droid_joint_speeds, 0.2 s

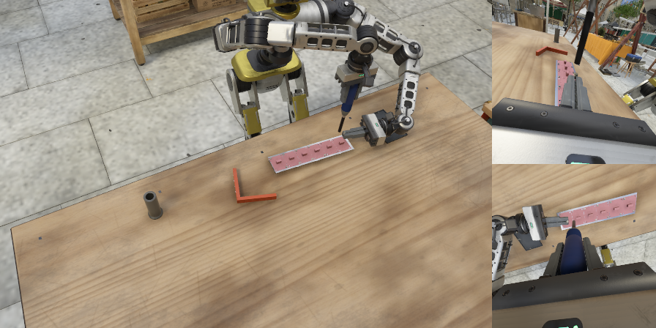R joints 126 -1 -107 69 -51 89 64, 434 52 1025, 0 0 -100, 0 -100 0, 32. L joints 62 47 -86 80 -11 65 -110, 440 83 839, -16 -98 -6, -99 16 0, 2. Torso joints 300. Base. Camera 1167 -568 1876, -56 21 -80, 35 94 0

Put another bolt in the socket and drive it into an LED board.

[0.00, 0.00, 0.00, -0.01, 0.00, 0.00, 0.00, 1.00, -0.13, -0.17, 0.09, -0.14, 0.14, 0.10, -0.11, 1.00, 0.000, 0.000, 0.000, 0.00]
